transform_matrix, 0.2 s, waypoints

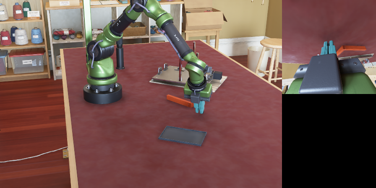R 337 -295 33, 25 35 -90, -81 59 0, 6. Camera -162 -1522 617, 20 91 -37, 98 -22 -1
matrix: -0.532 -0.809 0.249 0.337 -0.730 0.588 0.348 -0.295 -0.428 0.003 -0.904 0.033; gripper: 0.006

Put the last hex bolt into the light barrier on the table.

matrix: -0.526 -0.814 0.246 0.340 -0.735 0.580 0.350 -0.293 -0.428 0.003 -0.904 0.032
